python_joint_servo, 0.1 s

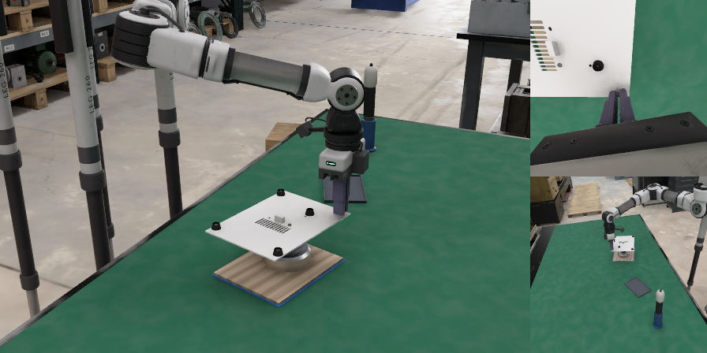R joints 66 94 -103 94 -87 77 -154, 749 -183 117, 1 0 -100, -2 100 0, 6. Torso joints 680. Base. Camera 1153 -1236 670, -43 81 -40, 88 47 -1
arm.servo_j([1.144, 1.648, -1.798, 1.635, -1.510, 1.335, -2.682])
arm.gripper.move(0.006)
torso.move(0.680)
base.move(0.000, 0.000, 0.000)

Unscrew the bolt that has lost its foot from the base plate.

arm.servo_j([1.141, 1.646, -1.799, 1.630, -1.511, 1.335, -2.675])
arm.gripper.move(0.021)
